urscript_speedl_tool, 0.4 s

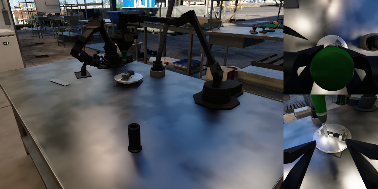R -199 319 1164, 87 46 16, 17 2 -99, 64. L -112 240 1203, -11 94 33, 94 -1 33, 30. Camera 438, -1 40 92, 100 3 0

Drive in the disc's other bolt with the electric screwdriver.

speedl(in_tool([0.000, 0.000, 0.000, 0.00, 0.00, 0.00]), a=5) # right
rq_move(9) # right
speedl(in_tool([-0.001, -0.001, 0.004, 0.00, 0.00, -0.01]), a=5) # left
rq_move(178) # left
